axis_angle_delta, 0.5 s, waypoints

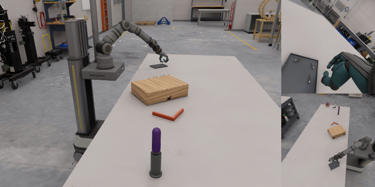R 510 359 45, -1 8 -100, 99 12 0, 4, tips 14 28 91, 15 51 92, 6 37 62. Base. Camera 664 -1666 607, -17 90 -40, 98 18 -1

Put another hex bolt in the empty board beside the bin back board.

position: 0.2 2.3 -2.2; rotation: 0.04 -0.13 -0.99 1.3; gripper: 0.3; thumb: 0.0 0.0 0.0; index: 0.0 0.0 0.0; middle: 0.0 0.0 0.0
base: 0.0 0.0 0.0
